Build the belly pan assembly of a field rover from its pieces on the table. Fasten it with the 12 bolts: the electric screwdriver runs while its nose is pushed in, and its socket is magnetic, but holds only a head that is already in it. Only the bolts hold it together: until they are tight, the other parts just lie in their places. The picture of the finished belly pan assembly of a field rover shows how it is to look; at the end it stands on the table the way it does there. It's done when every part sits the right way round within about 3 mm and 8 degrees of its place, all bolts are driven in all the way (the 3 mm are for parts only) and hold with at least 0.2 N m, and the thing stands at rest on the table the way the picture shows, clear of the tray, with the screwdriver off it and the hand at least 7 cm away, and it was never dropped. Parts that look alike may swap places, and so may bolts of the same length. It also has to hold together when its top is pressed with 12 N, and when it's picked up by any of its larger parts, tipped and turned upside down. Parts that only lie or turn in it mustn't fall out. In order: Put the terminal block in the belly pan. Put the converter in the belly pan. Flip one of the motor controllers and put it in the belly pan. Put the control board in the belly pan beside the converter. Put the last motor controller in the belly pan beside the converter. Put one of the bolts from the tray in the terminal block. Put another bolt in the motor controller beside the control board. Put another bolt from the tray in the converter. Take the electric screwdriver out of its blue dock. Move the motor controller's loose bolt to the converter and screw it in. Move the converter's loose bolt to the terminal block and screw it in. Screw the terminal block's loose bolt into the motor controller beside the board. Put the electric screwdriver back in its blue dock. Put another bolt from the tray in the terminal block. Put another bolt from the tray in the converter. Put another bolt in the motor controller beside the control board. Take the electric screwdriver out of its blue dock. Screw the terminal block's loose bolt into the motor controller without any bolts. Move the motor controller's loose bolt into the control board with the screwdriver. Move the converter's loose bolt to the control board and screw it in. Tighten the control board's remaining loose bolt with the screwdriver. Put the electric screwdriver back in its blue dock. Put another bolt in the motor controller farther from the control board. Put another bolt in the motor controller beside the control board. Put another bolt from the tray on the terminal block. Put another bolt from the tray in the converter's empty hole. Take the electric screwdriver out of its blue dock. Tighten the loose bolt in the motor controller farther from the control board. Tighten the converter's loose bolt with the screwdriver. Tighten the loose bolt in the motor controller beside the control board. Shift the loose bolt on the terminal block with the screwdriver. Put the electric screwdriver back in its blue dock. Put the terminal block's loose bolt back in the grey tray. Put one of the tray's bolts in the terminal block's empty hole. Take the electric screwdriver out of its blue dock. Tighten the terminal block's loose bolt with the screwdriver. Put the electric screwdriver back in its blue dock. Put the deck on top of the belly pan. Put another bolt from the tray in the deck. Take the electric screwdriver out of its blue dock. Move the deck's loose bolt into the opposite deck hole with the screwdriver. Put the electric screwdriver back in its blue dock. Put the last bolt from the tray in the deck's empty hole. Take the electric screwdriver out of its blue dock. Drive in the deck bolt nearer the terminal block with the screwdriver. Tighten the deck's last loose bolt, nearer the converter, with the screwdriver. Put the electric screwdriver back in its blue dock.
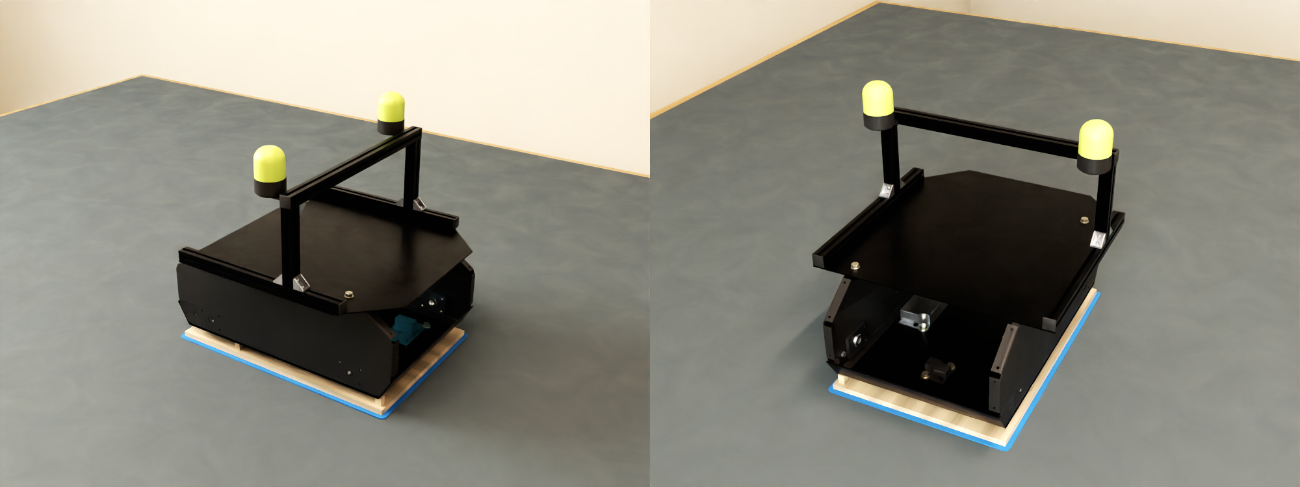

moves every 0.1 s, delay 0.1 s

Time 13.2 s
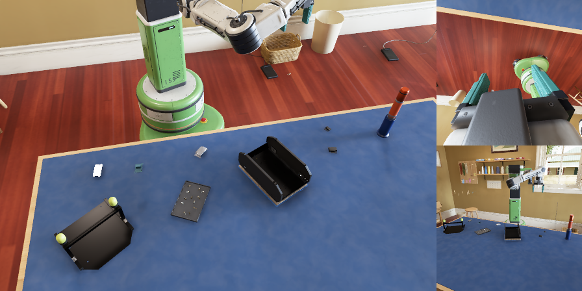C548 R573671549500600500414500450094e523643491

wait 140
R500500501501500500500
R501500503502501500500
R502500505503501500500e499500500
R503501507504501500500
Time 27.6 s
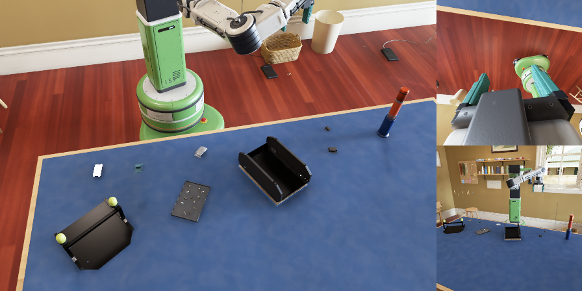C548 R573671550500600502413501450094e523644491

R503501508506502500500e498500499
R504500510508503500500e497499498
R505500512509504499500e497500498
R506500514511505500500e497503498
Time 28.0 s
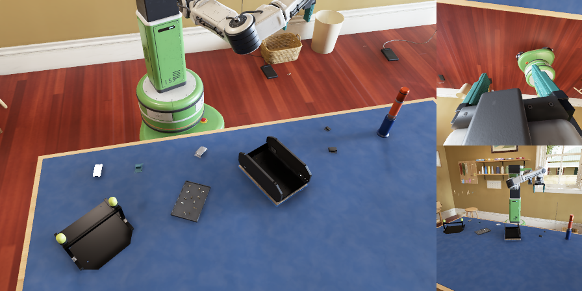C548 R575671554501599514411507455094e522644490

R507499515512506500500e497503498
R509497517513506500500e497502498
R510496518515507500500e497502498
R512494519516509500500e496503498
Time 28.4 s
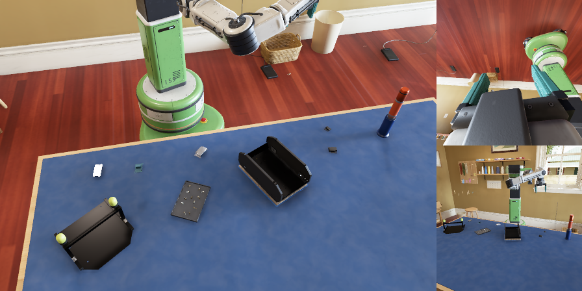C548 R578670561502596530408513463094e522644490

R514492519517511500500e496503498
R517490518519512501500e496504497
R520486516520513501500e495503497
R523485514521515501500e494504497
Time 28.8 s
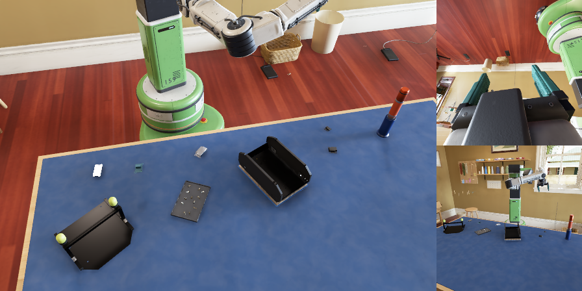C548 R585666568507585553403519483094e520645489

R527482512522516502500e494505497
R531478508523518502500e495504497
R534477502524520502500e494506497
R538476495524522503500e493505496
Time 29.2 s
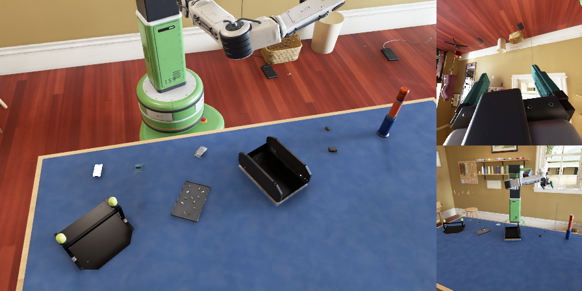C548 R599657573524561575403515518094e517647487

R542477488525524504500e493506497
R545476480526525504500e492505497
R548478469526527504500e492506496
R550479458526529505500e492505496
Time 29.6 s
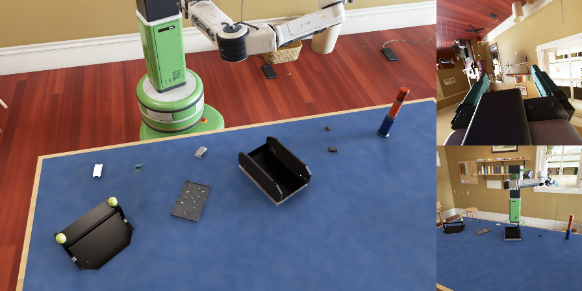C548 R618647564549534580416494554094e515649486

R549484448527531506500e491506496
R547489438528532506500e491508496
R543491432530532506500
R535496434532530507500e493513497
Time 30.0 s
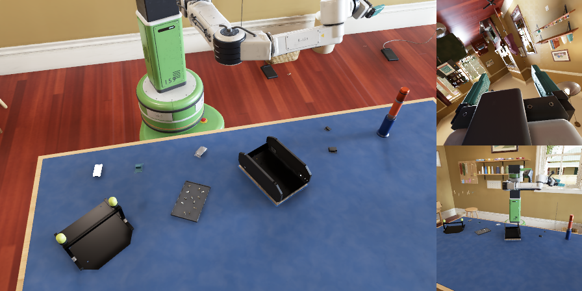C548 R636642543576514563444465575094e512650485

R524499447534523508500
R513499467534515508500
R507504483533509508500e498523499
R504505494532506508500
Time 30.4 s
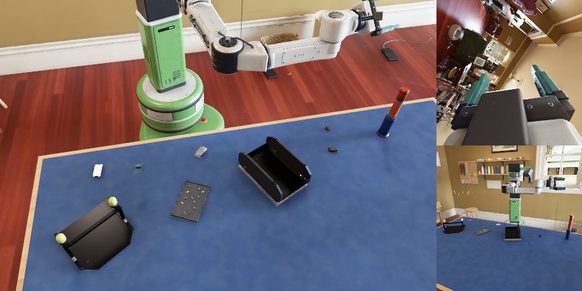C548 R646642523591500541473424559094e511658484

R502511500531503510500
R502515503531501511500
R501522505530501514500e500525502
R503527507530501517500
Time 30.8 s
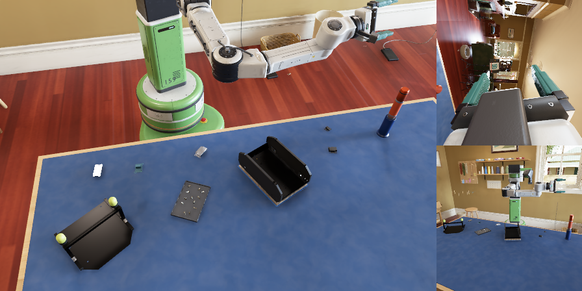C548 R647647523593496536488403520094e511666485

R505533509535502525500e505517505
R509533504536506531500e511508506
R512532495534510534500
R512529490532514535500
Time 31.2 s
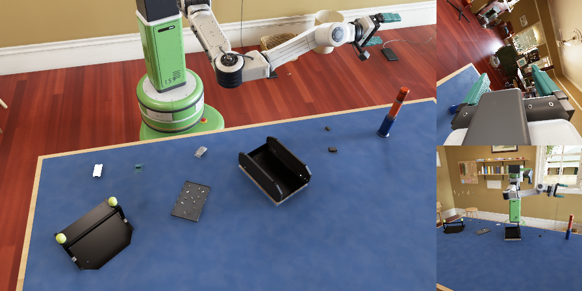C548 R650661524593515533525408470094e513673486

R507520490529517534500e520487507
R501520492528519533500
R496518496526520532500
R491515500524520531500e519484508
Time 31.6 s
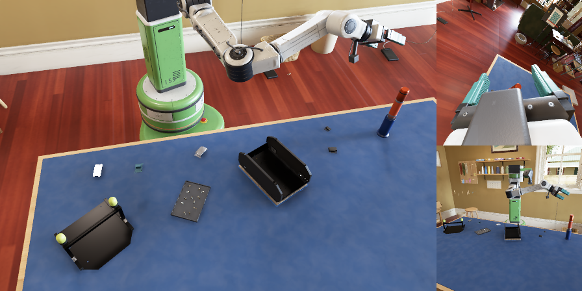C548 R652671521585548524548451428094e521669489

R486513504522520531500
R481511506520521531500e518485509
R478509506518522529500
R478509503516522527500e514488508
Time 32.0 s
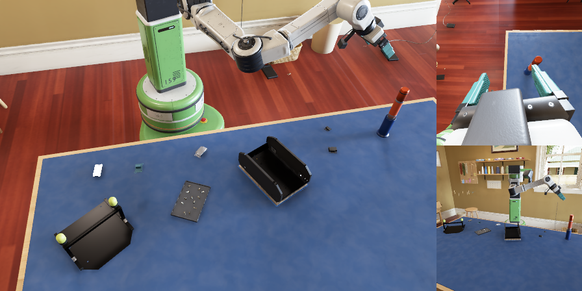C548 R644678523560578521530502405094e530661493

R479507498513523524500
R481511494511525522500
R483512489509526520500
R486510486507525517500
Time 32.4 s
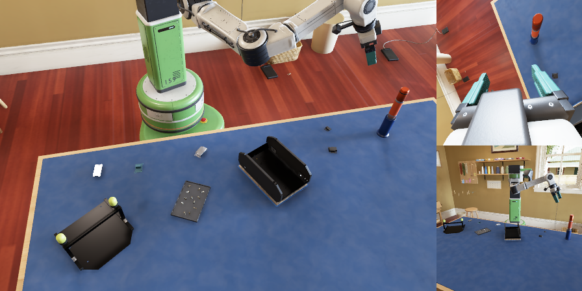C548 R636681520539591517490523403094e533657495

R487511484505525515500
R487511484503526513500
R487509484502525512500e500493500
R488508484502524511500
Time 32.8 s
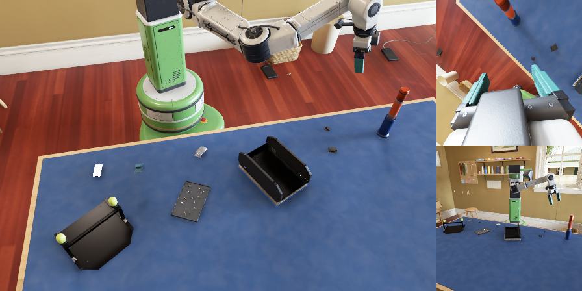C548 R630686513525596511450522416094e534654496

R488508485502523510500
R488508486501521509500e500495501
R489503486500520508500
R489503487500519508500
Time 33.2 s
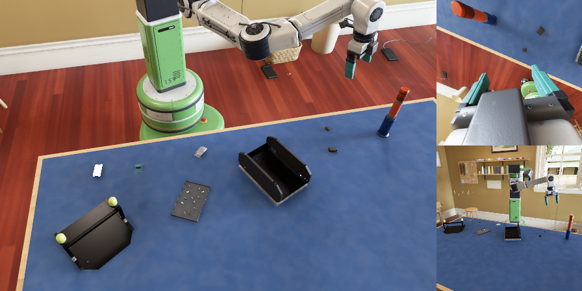C548 R626689508516599506426516434094e534653496

R491502489500517507500
R491503490499516506500
R492502491499515505500e499494500
R492502492499513504500
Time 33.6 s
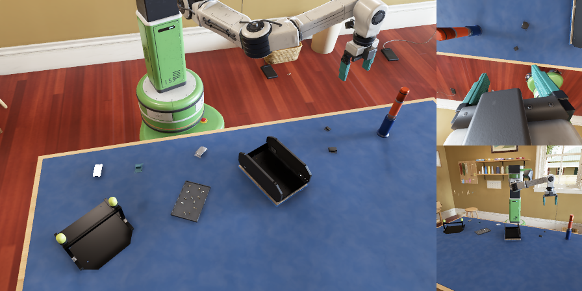C548 R622690503507600503411507456094e534651497

R493501493499511504500
R494501494499509504500
R495500495499508503500
R496500497499506502500
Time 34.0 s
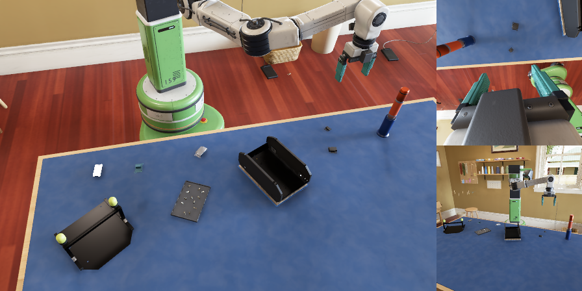C548 R619691500501600501404502470094e534650497

R497500498499504501500
R498500499500503501500
R499499499
hold
